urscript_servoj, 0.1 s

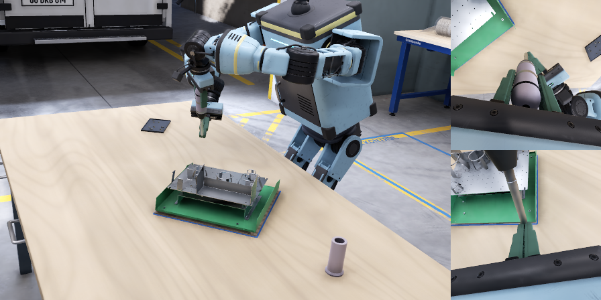R joints 92 25 -93 107 -143 44 43, 495 63 890, 43 61 -66, 83 -56 2, 0. L joints 117 30 -89 78 115 -90 47, 536 122 1036, -22 -30 -93, 1 -95 30, 36. Torso joints 444. Base. Camera 1231 1580 1546, -44 -81 -39, -89 46 6
servoj([1.6024, 0.4346, -1.6241, 1.8738, -2.4923, 0.7743, 0.7429]) # right
rq_move(255) # right
servoj([2.0464, 0.5214, -1.5569, 1.3576, 2.0040, -1.5625, 0.8270]) # left
rq_move(172) # left
set_torso([0.444])
set_base([0.000, 0.000, 0.0000])

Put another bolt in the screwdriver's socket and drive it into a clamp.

servoj([1.5990, 0.4345, -1.6192, 1.8792, -2.5057, 0.7751, 0.7502]) # right
servoj([2.0472, 0.5159, -1.5520, 1.3459, 2.0118, -1.5728, 0.8149]) # left
rq_move(255) # left
